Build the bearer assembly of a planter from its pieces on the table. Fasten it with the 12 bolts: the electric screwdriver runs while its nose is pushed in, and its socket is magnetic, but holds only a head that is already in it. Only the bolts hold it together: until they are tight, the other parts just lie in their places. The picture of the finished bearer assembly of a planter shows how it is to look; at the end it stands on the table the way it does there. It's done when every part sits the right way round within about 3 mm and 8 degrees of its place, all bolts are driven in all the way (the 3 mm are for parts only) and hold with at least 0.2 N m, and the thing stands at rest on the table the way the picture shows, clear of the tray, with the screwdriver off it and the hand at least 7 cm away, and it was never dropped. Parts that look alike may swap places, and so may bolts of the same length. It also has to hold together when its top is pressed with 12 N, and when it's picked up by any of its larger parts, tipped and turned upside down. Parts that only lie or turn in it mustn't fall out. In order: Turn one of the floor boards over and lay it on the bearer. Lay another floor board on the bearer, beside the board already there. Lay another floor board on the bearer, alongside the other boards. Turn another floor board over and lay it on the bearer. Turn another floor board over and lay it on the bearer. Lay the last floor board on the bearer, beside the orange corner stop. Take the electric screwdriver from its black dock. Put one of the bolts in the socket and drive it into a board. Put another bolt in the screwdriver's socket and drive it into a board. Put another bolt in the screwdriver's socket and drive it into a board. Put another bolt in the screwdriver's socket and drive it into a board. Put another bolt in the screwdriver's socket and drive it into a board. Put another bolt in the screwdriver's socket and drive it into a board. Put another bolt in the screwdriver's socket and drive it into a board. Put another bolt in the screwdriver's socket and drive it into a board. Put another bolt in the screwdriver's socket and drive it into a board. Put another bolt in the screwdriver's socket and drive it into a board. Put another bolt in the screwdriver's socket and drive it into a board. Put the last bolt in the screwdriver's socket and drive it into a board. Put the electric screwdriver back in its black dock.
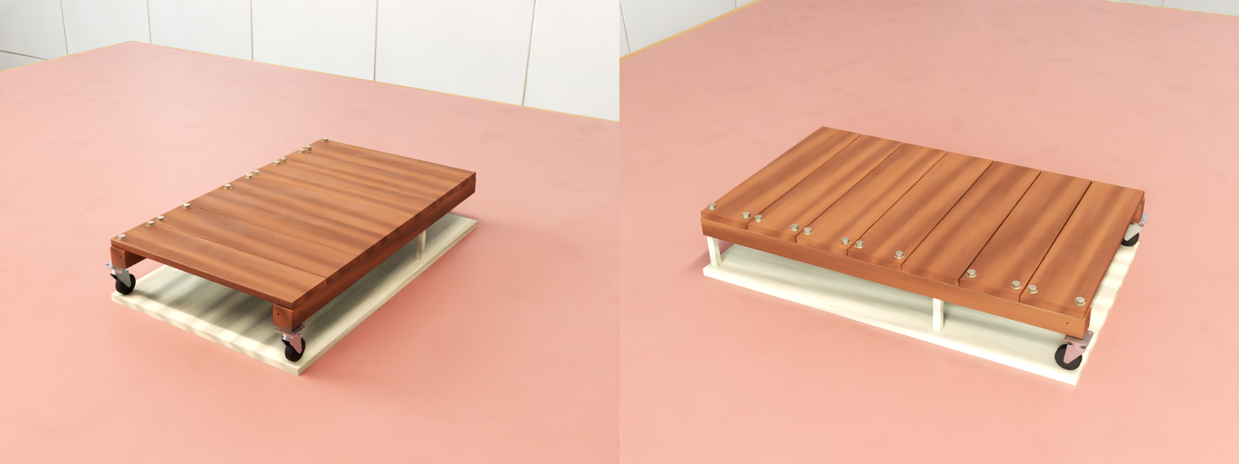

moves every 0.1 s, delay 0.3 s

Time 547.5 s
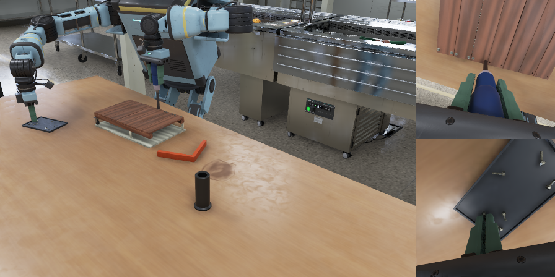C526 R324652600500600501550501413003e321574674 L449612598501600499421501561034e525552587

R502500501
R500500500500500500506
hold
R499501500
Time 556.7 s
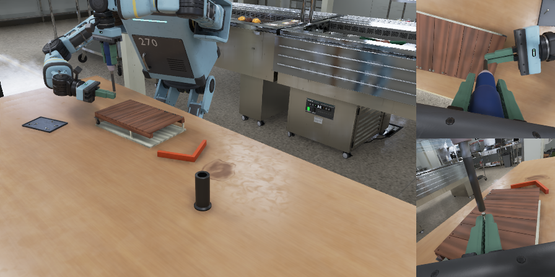C526 R408625599597515483483500402002e327602679 L408594599501600500421501561034e484539590

L500507500
L500506500
L500505500
hold
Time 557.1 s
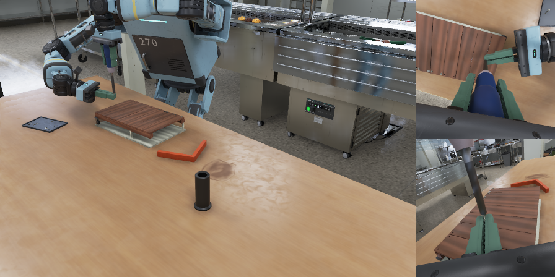C526 R408626599597516483483500402002e327602680 L407595599501600500421501561034e484540589

L500500500
L500497500
L500497500
hold
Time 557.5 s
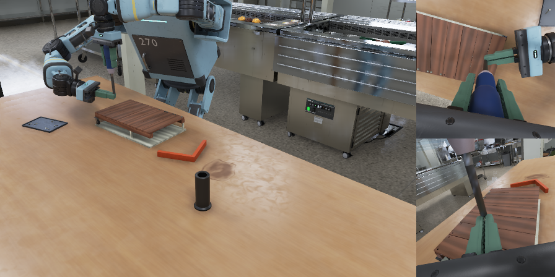C526 R408626599597516483482500402002e327602679 L407596599501600500420501561034e483540589

hold
hold
hold
hold
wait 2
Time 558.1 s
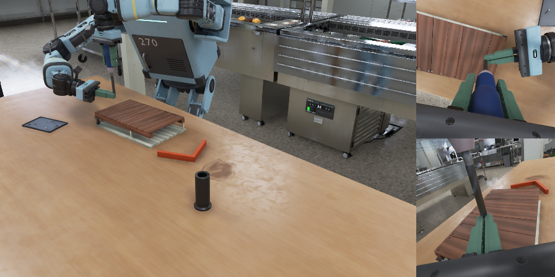C526 R408625599597515483483500402002e327602679 L407595599501600500421501561034e483540589

hold
R500500500500500500515
R500500500500500500511 L500499500
L500498501
hold
R498500500 L500497500
R491498501 L503493500
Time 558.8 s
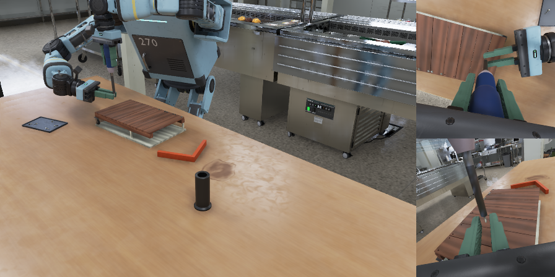C526 R408625599597515483483500402012e327602679 L407595599501600500421501561034e483540589

R483496502502500500500 L509489501
R479499503512500503500 L524491501
R479505502522500507500 L539496501
R482509501528501510500 L546500501
